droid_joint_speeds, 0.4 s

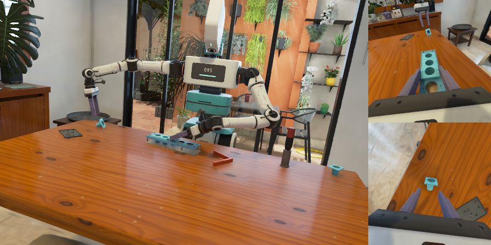R joints 81 89 -99 57 -73 85 -143, 293 -674 89, -7 20 -98, 95 32 0, 58. L joints 42 33 -70 97 -78 44 -63, 373 -81 68, -12 -87 -47, -99 13 0, 60. Torso joints 357. Base. Camera 1725 430 500, -92 -32 -23, -35 93 10

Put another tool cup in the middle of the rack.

[0.00, 0.00, 0.00, 0.00, 0.00, 0.00, 0.00, 0.55, -0.02, -0.02, 0.00, -0.04, 0.01, 0.00, -0.04, 0.57, 0.000, 0.000, 0.000, 0.000]
